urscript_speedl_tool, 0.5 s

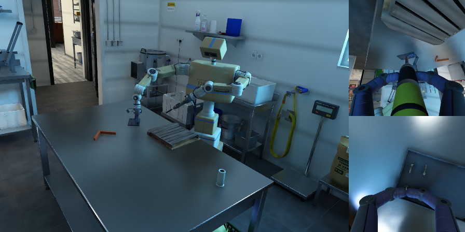R -255 893 1989, 4 99 -14, -33 14 93, 0, tips 0 -8 130, 0 6 130. L 68 683 1932, -74 64 21, -29 -2 -96, 25, tips 0 22 130, 0 -20 131. Base. Camera 894, 3 37 93, 100 -7 0

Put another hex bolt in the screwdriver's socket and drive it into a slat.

speedl(in_tool([0.000, 0.012, 0.000, -0.24, 0.00, -0.01]), a=5) # right
rq_move(255) # right
set_thumb([0.000, 0.003, -0.001]) # right
set_index([0.000, 0.000, 0.000]) # right
speedl(in_tool([0.000, 0.000, 0.000, 0.00, 0.00, 0.00]), a=5) # left
rq_move(234) # left
set_thumb([0.000, 0.000, 0.000]) # left
set_index([0.000, 0.000, 0.000]) # left
set_base([0.000, 0.000, 0.000])
